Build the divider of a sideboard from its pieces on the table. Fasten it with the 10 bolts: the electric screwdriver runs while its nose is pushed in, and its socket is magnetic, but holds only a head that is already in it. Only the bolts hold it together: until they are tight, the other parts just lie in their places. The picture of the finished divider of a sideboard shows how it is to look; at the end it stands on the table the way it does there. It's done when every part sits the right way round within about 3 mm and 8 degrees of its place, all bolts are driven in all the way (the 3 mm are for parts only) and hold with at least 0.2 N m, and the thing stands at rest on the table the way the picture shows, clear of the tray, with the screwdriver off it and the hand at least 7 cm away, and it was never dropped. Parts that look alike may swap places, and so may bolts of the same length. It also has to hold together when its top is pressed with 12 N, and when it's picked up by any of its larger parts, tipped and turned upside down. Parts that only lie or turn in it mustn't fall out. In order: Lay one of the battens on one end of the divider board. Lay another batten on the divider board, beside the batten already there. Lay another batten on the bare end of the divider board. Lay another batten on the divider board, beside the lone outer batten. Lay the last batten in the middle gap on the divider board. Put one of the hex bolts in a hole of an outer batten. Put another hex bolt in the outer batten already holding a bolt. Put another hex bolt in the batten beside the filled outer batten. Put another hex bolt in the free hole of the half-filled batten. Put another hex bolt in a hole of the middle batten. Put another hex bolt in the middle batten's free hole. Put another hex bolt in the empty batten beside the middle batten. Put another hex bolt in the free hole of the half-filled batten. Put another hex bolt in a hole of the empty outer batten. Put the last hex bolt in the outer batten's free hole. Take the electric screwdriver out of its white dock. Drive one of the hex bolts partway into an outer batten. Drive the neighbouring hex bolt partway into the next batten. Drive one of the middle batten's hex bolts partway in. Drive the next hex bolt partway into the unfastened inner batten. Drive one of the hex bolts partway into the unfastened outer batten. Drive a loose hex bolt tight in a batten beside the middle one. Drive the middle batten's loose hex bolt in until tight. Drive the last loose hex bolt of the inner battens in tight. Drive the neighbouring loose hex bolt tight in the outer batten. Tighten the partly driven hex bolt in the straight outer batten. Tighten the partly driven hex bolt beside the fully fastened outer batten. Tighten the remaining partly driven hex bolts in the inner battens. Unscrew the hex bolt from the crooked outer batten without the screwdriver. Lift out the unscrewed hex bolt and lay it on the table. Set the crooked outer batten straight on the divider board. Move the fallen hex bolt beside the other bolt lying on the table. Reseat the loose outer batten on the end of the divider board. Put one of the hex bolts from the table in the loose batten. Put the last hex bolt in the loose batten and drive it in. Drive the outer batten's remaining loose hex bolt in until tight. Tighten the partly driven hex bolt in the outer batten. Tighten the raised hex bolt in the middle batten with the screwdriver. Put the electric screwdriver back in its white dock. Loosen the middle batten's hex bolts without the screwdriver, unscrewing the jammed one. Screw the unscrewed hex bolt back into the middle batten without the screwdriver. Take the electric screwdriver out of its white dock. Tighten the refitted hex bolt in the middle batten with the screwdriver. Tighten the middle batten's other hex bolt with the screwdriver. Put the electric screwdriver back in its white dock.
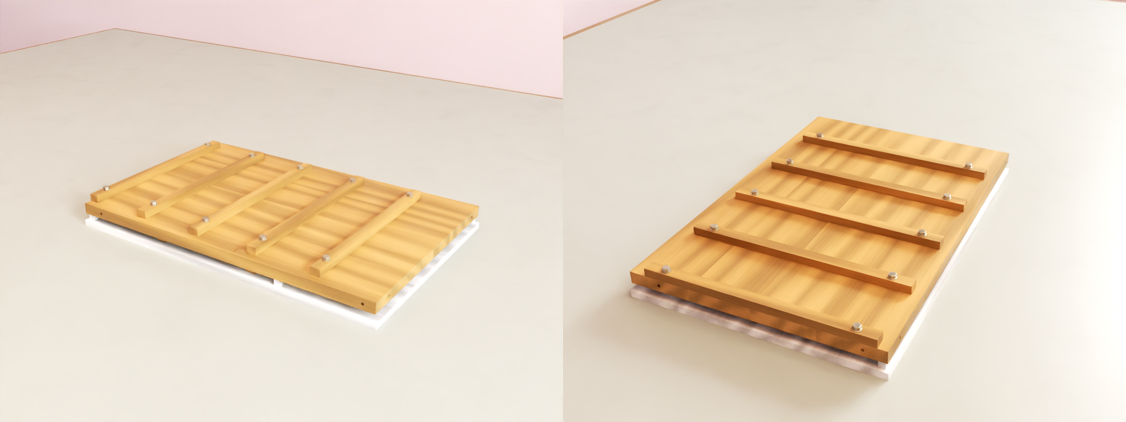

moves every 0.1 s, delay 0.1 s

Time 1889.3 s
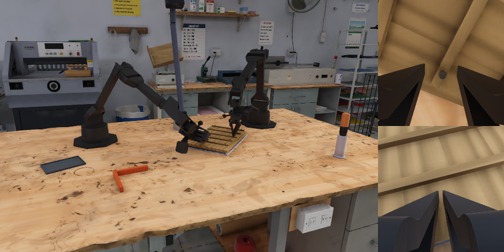C517 R523612546552562559573504432004 L560613570505600498534500594028

L498494497502567499500
L497494497501567499500
L497494497501567499500
L497494497501567499500
L498494497502568499500
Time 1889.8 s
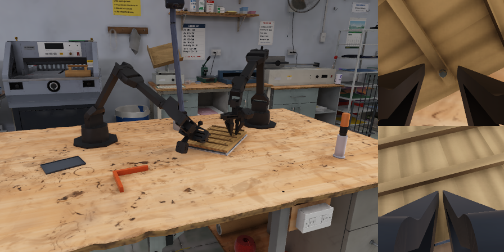C517 R523612546552562559573504432004 L560613570505600498595496532028

L498494497502568499500
L498494497502567499500
L498494497502566499500
L498494497502567499500
L498494497502567500500
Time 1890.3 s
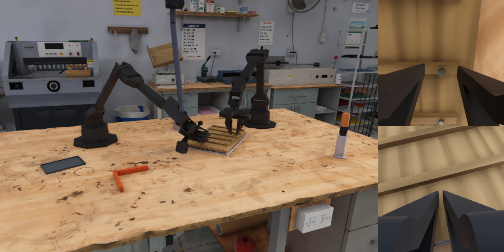C517 R523612546552562559573504432004 L560613570505600498577494436028

L498494497502567500500
L498494497502566499500
L498494497501566499500
L498494497501567499500
L498494497501568499500
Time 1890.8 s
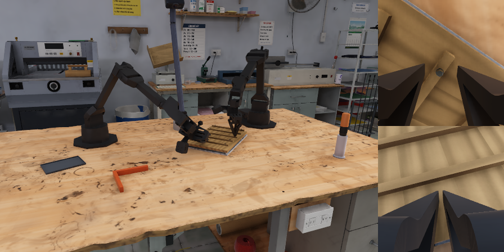C517 R523612546552562559573504432004 L560613570505600498489498401028

L498494497501567499500
L498494497501567499484
L498494497502567499500
L498494497502568499500
L498494497502568499500
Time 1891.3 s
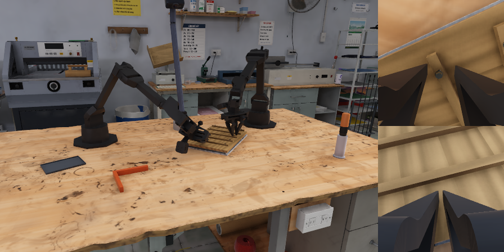C517 R523612546552562559573504432004 L560613570505600498410504456019

L498494497501561499500
L498494497500540500500
hold
L497494497499506501500
hold
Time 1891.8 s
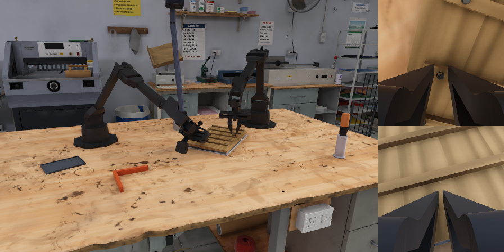C517 R523612546552562559573504432004 L560613570505600498405506530012

hold
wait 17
L497494497498500501495
L497494497498497501500
L497494497498492502500
L497494497497481502497
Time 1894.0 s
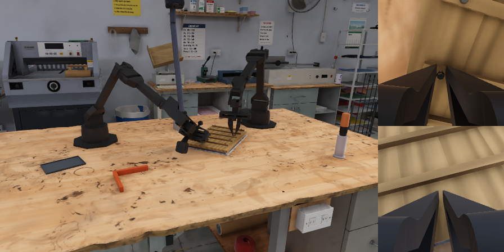C517 R523612546552562559573504432004 L560613570505600498405506530007

L497494497497467502500
L497494497496452503500
L497494497496441503500
L497494497495435503500
L496494497495432504500
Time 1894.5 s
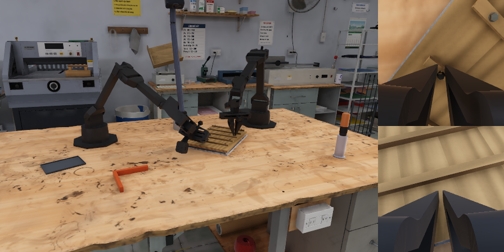C517 R523612546552562559573504432004 L560613570505600498402505480006

L496494497495432504500
L496494497495432504500
L496494497495431504500
L495494497494431504500
L495494496494431504500
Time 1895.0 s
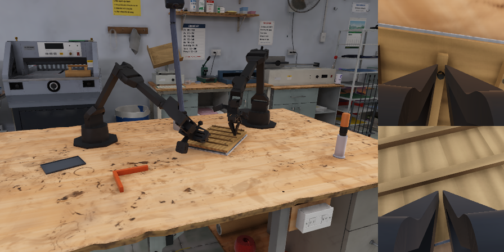C517 R523612546552562559573504432004 L560613570506600499465501406006

L495494496494432504500
L495494496494432504500
L495494496494432504500
L495494495494431504500
L496494495494431504500
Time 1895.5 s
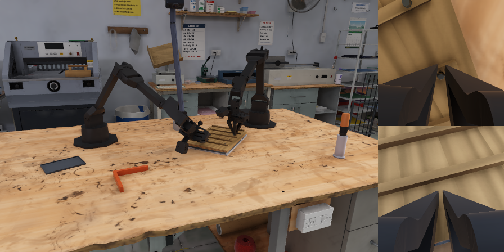C517 R523612546552562559573504432004 L560613571506600499562495422006

L496494495494432504500
L496494495494432503500
L496494495494432503500
L496494495494431503500
L497494495494432503500
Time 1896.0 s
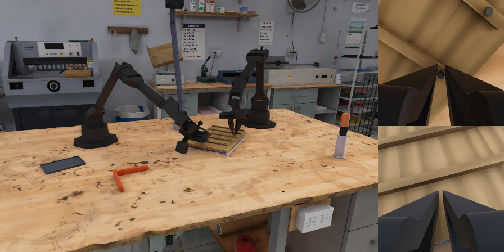C517 R523612546552562559573504432004 L560613571506600499599495512006

L497494495494432503500
L497494495494432503500
L497494495494432503500
L497494495494432503500
L498494495494432503500
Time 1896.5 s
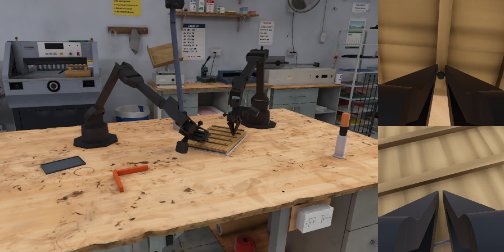C517 R523612546552562559573504432004 L560613571505600498532500595006

L498494495495432503500
L498494496495436503522
L498494496496454503500
hold
hold
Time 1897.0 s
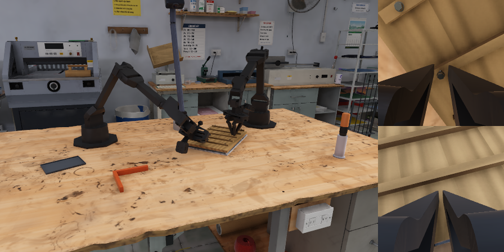C517 R523612546552562559573504432004 L560613570505600498450504587017

L498494496498498501500
hold
hold
hold
hold
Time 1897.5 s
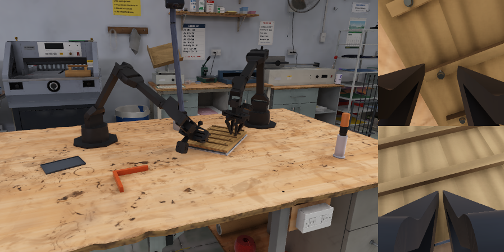C517 R523612546552562559573504432004 L560613570505600498445505583028

hold
hold
hold
hold
hold
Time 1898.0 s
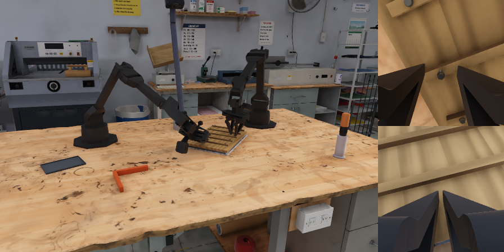C517 R523612546552562559573504432004 L560613570505600498445505583028

hold
hold
hold
hold
hold
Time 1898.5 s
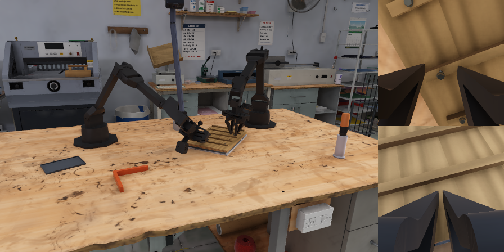C517 R523612546552562559573504432004 L560613570505600498445505583028

hold
hold
hold
hold
hold
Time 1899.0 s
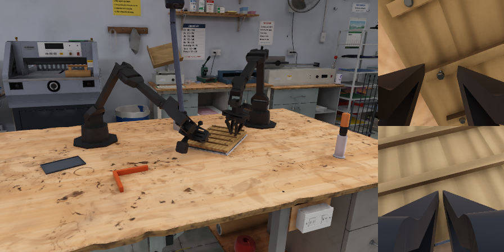C517 R523612546552562559573504432004 L560613570505600498445505583028

hold
hold
hold
hold
hold
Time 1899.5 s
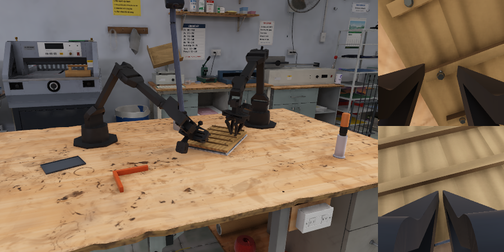C517 R523612546552562559573504432004 L560613570505600498445505583028

L498494496498505501500
L498494496499524501500
L498494496500546500500
L498494496501561499500
L498494497501565499500
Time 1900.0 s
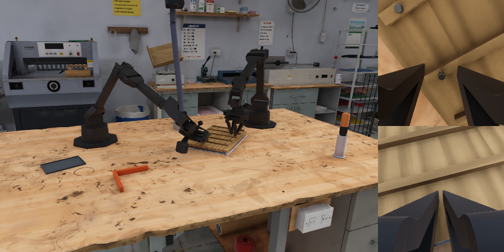C517 R523612546552562559573504432004 L560613570505600498466504594028

L498494497501566499500
L498494497501567499500
L498494497501568499500
L498494497502568499500
L498494497502567499500
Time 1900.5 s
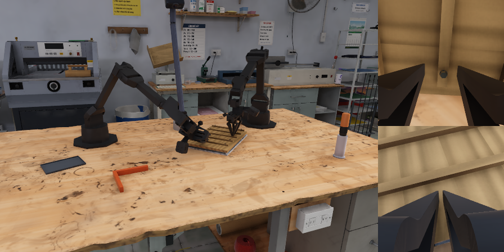C517 R523612546552562559573504432004 L560613570505600498559499581028

L498494497502567499500
L498494497502567499500
L498494497501567499500
L498494497501567499500
L498494497501567499500
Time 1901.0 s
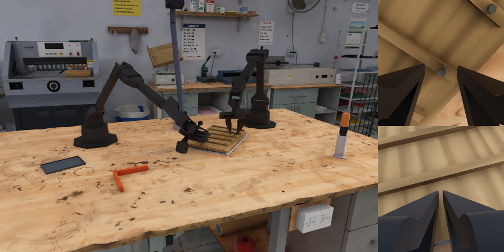C517 R523612546552562559573504432004 L560613570505600498600495493028

L498494497502567499500
L498494497502567499500
L498494497502568499500
L498494497502567499500
L498494497502567499500
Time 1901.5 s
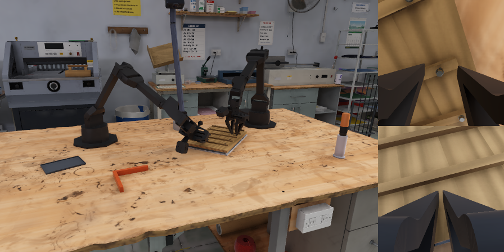C517 R523612546552562559573504432004 L560613570505600498548495412028

L498494497502566499500
L498494497502567500500
L498494497502567500500
L498494497502567500500
L498494496501566499484
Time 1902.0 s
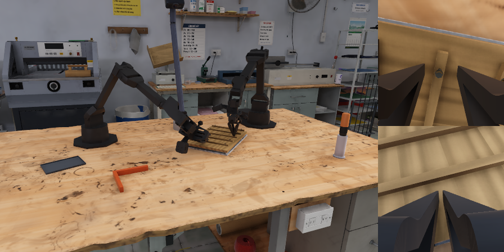C517 R523612546552562559573504432004 L560613570505600498451501413028

L498494496501567499500
L498494497501567499500
L498494497501567499500
L498494497501562499500
L497494497500543500500
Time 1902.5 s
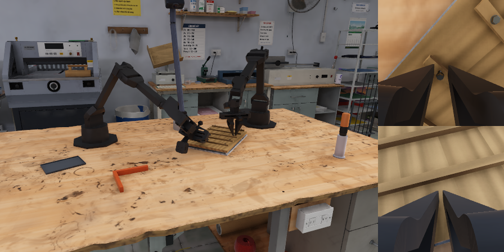C517 R523612546552562559573504432004 L560613570505600498400505503012

hold
hold
hold
hold
hold
